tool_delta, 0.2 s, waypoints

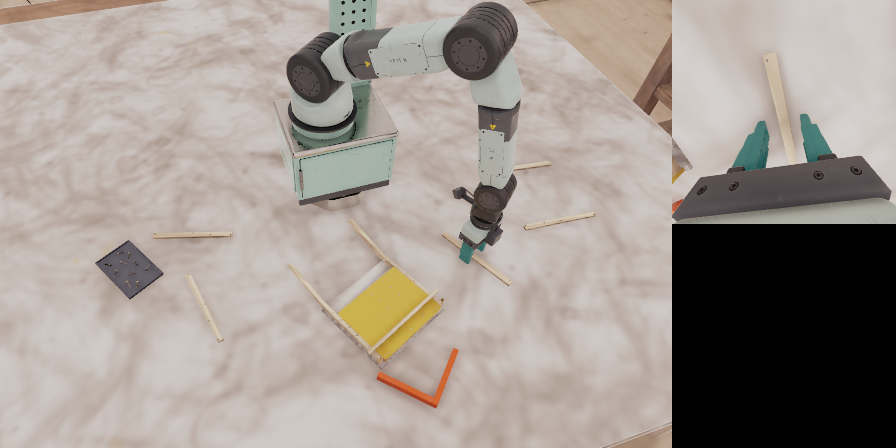R 335 991 703, 0 100 0, 74 0 67, 45. Camera 1010, 0 78 62, 100 0 0

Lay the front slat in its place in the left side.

R500500503500500500499
